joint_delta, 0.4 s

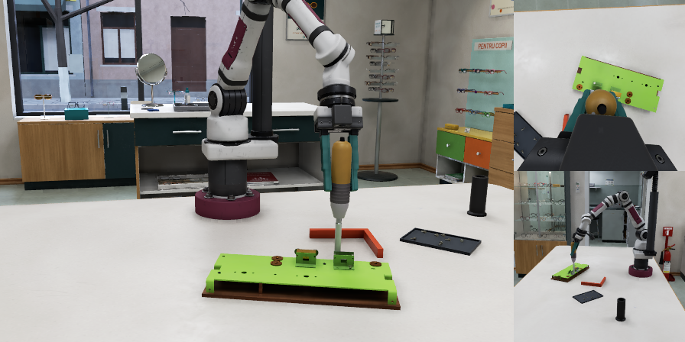R joints -20 27 101 -29 40 32, 469 120 174, 37 -6 -93, -16 -99 0, 34. Camera 1318 -231 385, -95 22 -20, 23 97 1

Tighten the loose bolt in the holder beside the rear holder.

R498501499494503507466
